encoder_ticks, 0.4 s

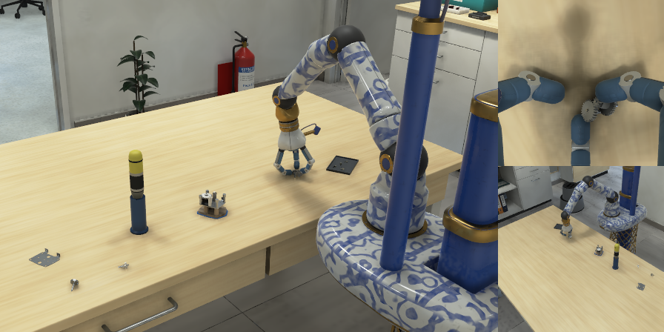R joints 10 44 5 94 -16 50 -130, 524 -92 8, -14 -15 -98, -71 70 0, 31, tips 0 -24 132, 20 11 133, -20 11 133. Torso joints 455. Base. Camera -785 1140 884, 71 -56 -43, -61 -79 3
2159,2551,2100,3119,1864,2618,568,31,0,-24,132,20,11,133,-20,11,133,455,0,0,2048

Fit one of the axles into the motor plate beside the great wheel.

2095,2543,2054,3128,1833,2622,671,28,0,-24,132,19,11,133,-19,12,132,455,0,0,2048
